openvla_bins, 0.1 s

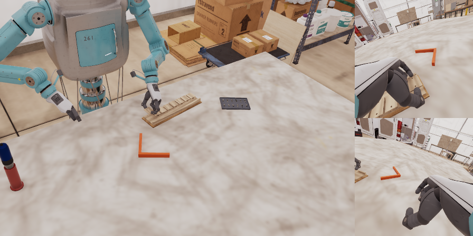R -419 -5 1423, 31 57 76, 62 49 -61, 30, tips 16 16 107, 16 78 108, 6 43 74. L -136 -27 1608, -33 89 32, -67 -46 59, 22, tips 17 -21 107, 17 -71 107, 7 -45 63. Base. Camera 1060, 6 -77 -64

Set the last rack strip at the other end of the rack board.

126 131 130 129 128 131 79 128 128 128 128 128 128 128 128 128 128 132 131 128 128 128 18 128 128 128 128 128 128 128 128 128 128 128 128
